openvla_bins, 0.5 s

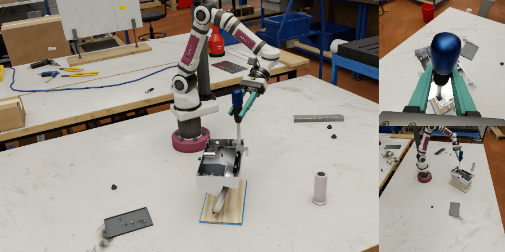R 153 -42 1216, -51 80 -31, -74 -23 63, 30. Camera 818, -10 -89 -45

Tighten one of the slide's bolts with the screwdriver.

128 128 128 128 128 128 0
